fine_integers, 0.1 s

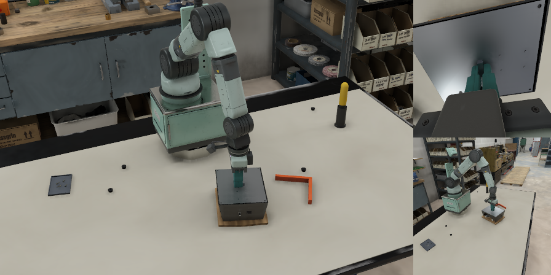R 416 25 104, 0 -1 -100, 95 -31 0, 8. Camera 1723 -533 1198, -79 28 -54, 35 94 -3
41648,2500,10413,25338,18472,-53,767

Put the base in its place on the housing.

41647,2517,10472,25326,18455,-39,0
